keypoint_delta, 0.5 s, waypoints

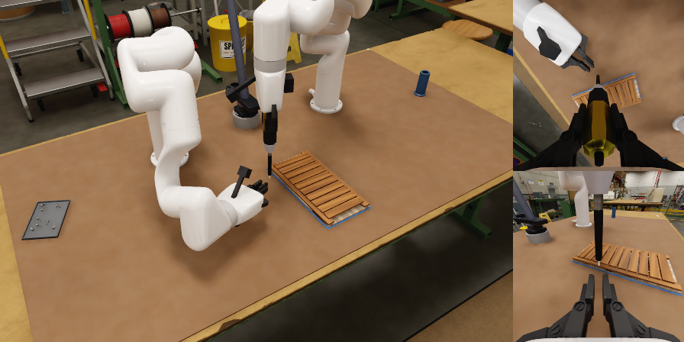R 1 805 900, 55 18 81, 83 0 -56, 11. L 30 606 943, 1 100 1, -17 -1 99, 33. Camera 900, 0 64 77, 100 1 0

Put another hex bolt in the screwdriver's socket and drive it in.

R367442440481602458465614456 L689520495506501466491500531
